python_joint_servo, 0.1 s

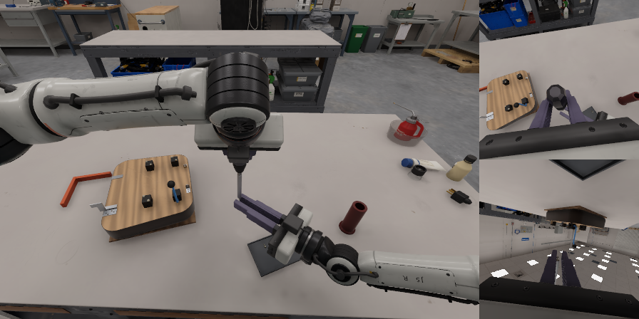R joints 56 43 -104 102 -94 -32 -27, 496 9 158, 58 82 0, -82 58 0, 13. L joints 94 16 -83 108 59 -98 88, 515 14 305, 61 1 -79, 1 -100 0, 31. Torso joints 384. Base. Camera 155 3 601, 76 2 -66, 3 -100 0
right.servo_j([0.985, 0.757, -1.815, 1.774, -1.647, -0.563, -0.470])
right.gripper.move(0.013)
left.servo_j([1.647, 0.285, -1.444, 1.889, 1.032, -1.702, 1.544])
left.gripper.move(0.031)
torso.move(0.384)
base.move(0.000, 0.000, 0.000)

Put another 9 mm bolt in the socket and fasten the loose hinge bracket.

right.servo_j([0.985, 0.757, -1.815, 1.773, -1.648, -0.564, -0.469])
right.gripper.move(0.018)
left.servo_j([1.646, 0.289, -1.441, 1.893, 1.032, -1.701, 1.546])
left.gripper.move(0.021)
